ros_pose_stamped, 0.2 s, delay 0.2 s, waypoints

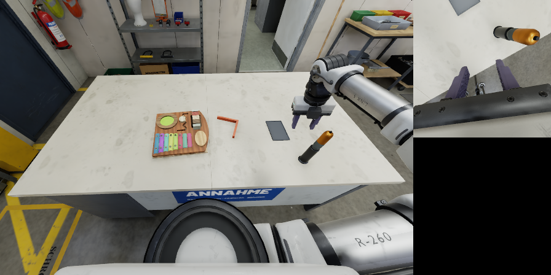R 641 -369 251, -2 -17 -99, -22 -96 17, 51. Base. Head 0 52. Camera 245 0 683, 62 0 -79, 0 -100 0
pose: {position: {x: 0.6413, y: -0.3686, z: 0.2515}, orientation: {x: 0.990, y: -0.111, z: 0.000, w: 0.086}}
gripper: {position: 0.0505}
base: {forward: 0.0000, left: 0.0000, turn_left: 0.000}
head: {pan: -0.001, tilt: 0.907}

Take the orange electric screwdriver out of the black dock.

pose: {position: {x: 0.6385, y: -0.4266, z: 0.2672}, orientation: {x: 0.965, y: -0.256, z: -0.001, w: 0.051}}
base: {forward: 0.0002, left: -0.0006, turn_left: 0.000}
head: {pan: -0.017, tilt: 0.907}
